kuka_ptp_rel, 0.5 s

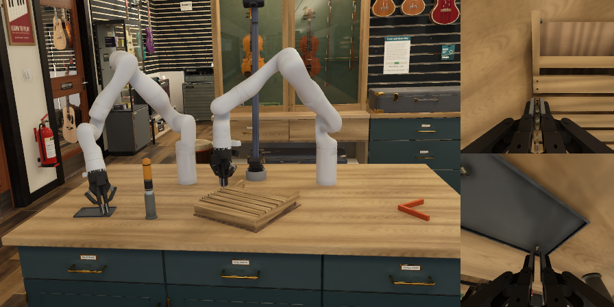R joints -33 45 15 105 -57 42 -52, 493 -562 35, 32 25 -91, -62 79 0, 8. L joints 32 50 -47 89 41 60 120, 331 -106 95, 0 0 -100, 50 87 0, 6. Camera 2002 176 633, -96 -14 -24, -14 99 -4

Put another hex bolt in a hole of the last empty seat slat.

R: PTP_REL {A1 -0.09, A2 0.62, A3 -0.28, A4 -0.17, A5 -0.46, A6 -0.40, A7 0.41}
R: GRIP(9.0)
L: PTP_REL {A1 0.03, A2 0.17, A3 0.20, A4 0.44, A5 0.25, A6 -0.55, A7 -0.28}
L: GRIP(3.4)
